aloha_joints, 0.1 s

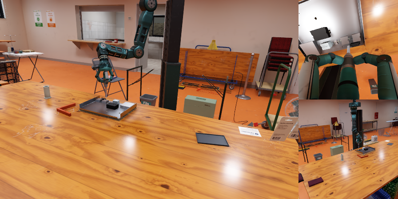R joints -20 7 95 41 -98 103, 374 185 150, -3 0 -100, 27 -96 0, 24, tips 0 -21 134, 18 11 134, -17 10 133. Torso joints 815. Base. Camera 231 1474 494, -12 -93 -34, -99 11 5
[-0.354, 0.131, 1.663, 0.712, -1.715, 1.798, 0.16, 0.000, -0.021, 0.134, 0.018, 0.011, 0.134, -0.017, 0.010, 0.133, 0.815, 0.000, 0.000, 0.000]

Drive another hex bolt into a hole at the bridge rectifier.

[-0.339, 0.126, 1.639, 0.706, -1.706, 1.767, 0.06, 0.000, -0.010, 0.127, 0.002, 0.012, 0.125, -0.003, -0.006, 0.118, 0.816, 0.000, 0.000, 0.000]
